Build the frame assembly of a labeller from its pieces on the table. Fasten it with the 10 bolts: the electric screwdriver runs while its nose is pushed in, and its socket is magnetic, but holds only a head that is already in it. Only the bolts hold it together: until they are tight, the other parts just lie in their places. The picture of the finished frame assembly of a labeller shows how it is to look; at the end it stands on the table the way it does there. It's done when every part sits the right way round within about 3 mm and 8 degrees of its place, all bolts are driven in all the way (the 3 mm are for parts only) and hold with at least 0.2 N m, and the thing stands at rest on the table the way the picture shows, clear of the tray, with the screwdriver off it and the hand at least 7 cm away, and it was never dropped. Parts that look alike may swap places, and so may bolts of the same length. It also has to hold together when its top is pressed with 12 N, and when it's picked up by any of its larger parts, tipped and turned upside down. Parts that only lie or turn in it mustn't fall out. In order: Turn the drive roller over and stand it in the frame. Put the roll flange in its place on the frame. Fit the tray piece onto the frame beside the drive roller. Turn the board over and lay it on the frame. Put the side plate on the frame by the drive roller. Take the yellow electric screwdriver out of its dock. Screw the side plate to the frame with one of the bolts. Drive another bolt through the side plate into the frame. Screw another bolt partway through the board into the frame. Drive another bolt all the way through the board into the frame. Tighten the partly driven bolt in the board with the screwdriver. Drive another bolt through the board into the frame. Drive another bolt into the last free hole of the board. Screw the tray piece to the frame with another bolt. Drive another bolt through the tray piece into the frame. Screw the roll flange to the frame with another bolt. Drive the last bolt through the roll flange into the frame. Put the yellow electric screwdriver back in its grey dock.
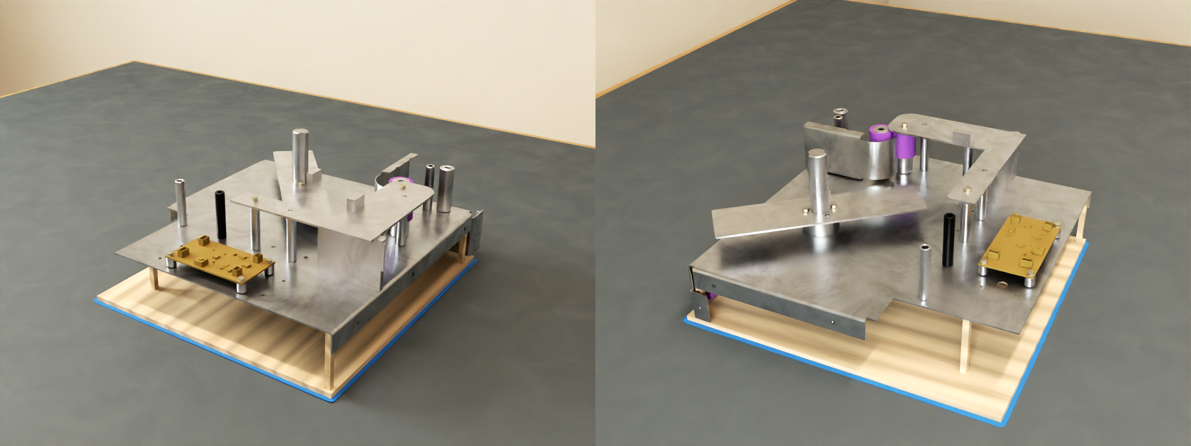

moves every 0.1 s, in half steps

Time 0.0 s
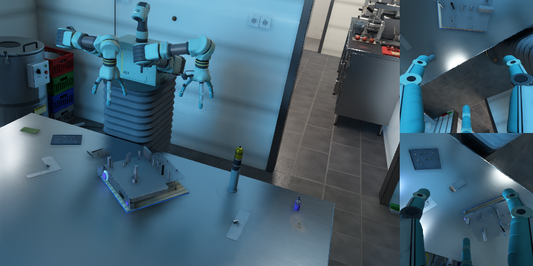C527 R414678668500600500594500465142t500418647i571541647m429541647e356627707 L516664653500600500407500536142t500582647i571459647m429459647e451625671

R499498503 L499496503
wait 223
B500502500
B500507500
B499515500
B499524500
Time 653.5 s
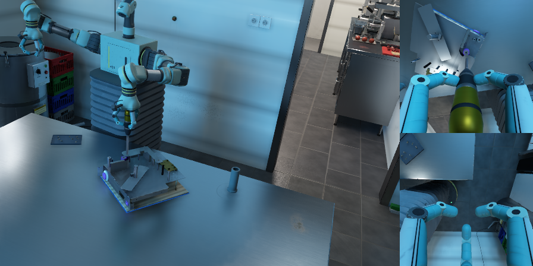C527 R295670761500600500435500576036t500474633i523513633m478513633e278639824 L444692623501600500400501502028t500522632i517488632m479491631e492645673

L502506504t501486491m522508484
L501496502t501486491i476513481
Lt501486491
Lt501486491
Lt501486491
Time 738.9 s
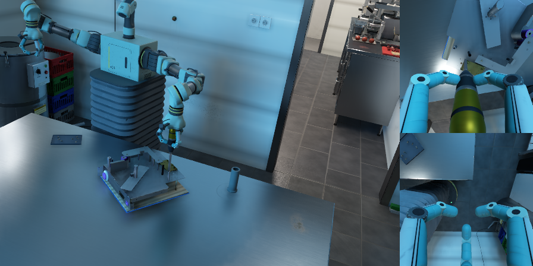C527 R295670761500600500435500576036t500474633i523513633m478513633e278639824 L492703613496600500400496502028t500521632i519490632m480488633e510654681

hold
hold
hold
hold
hold
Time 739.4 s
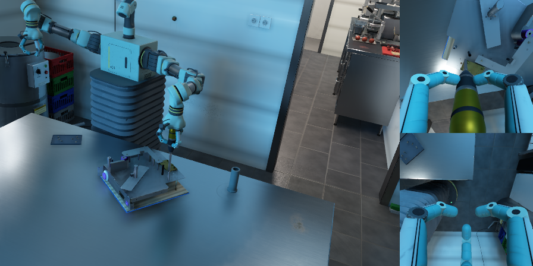C527 R295670761500600500435500576036t500474633i523513633m478513633e278639824 L492703613496600500400496502028t500521632i519490632m480488633e510654681

hold
hold
hold
hold
hold
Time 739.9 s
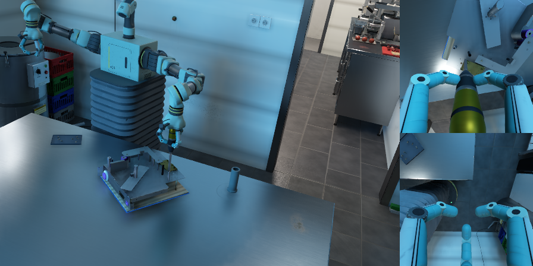C527 R295670761500600500435500576036t500474633i523513633m478513633e278639824 L492703613496600500400496502028t500521632i519490632m480488633e510654681

hold
hold
hold
hold
hold
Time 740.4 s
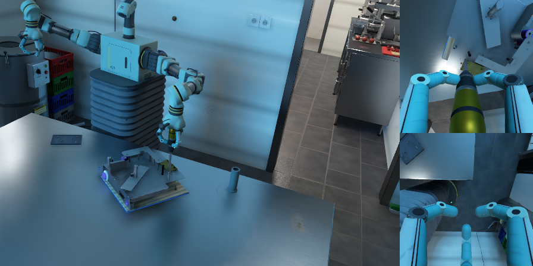C527 R295670761500600500435500576036t500474633i523513633m478513633e278639824 L492703613496600500400496502028t500521632i519490632m480488633e510654681

hold
hold
hold
hold
hold
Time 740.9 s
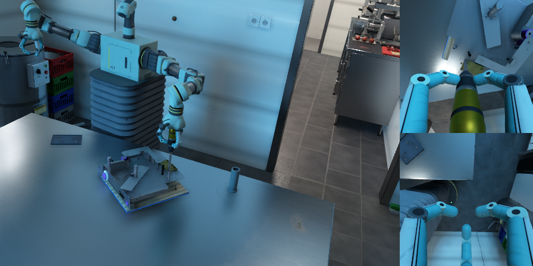C527 R295670761500600500435500576036t500474633i523513633m478513633e278639824 L492703613496600500400496502028t500521632i519490632m480488633e510654681

hold
hold
hold
hold
hold
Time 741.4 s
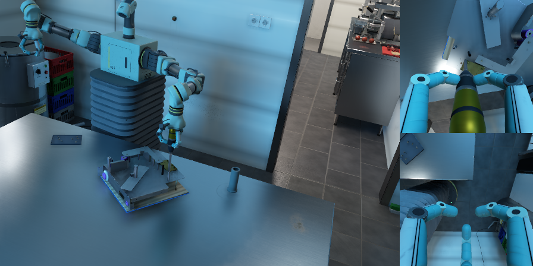C527 R295670761500600500435500576036t500474633i523513633m478513633e278639824 L492703613496600500400496502028t500521632i519490632m480488633e510654681

hold
hold
hold
hold
hold
